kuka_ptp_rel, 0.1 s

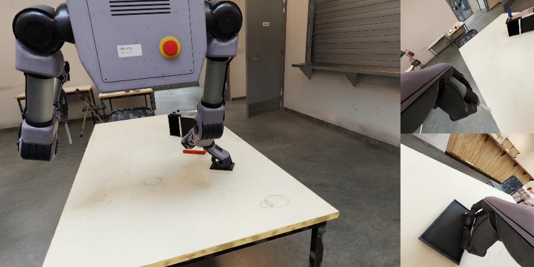R joints 10 -4 57 -34 -87 130, 385 -332 2, 4 1 -100, -50 -86 -3, 2, tips 16 34 109, 22 58 109, 5 44 74, -11 40 66, -27 37 60. L joints 13 19 128 18 -102 12, 479 328 366, 0 0 -100, -100 0 0, 25, tips 15 -21 124, 22 -62 125, 5 -60 125, -12 -43 56, -28 -40 51. Torso joints 589. Base. Camera -688 54 591, 91 -24 -33, -28 -96 -7

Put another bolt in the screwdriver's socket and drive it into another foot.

R: PTP_REL {A1 0.01, A2 -0.03, A3 -0.27, A4 -0.03, A5 0.21, A6 0.17}
R: GRIP(1.7)
L: GRIP(10.4)
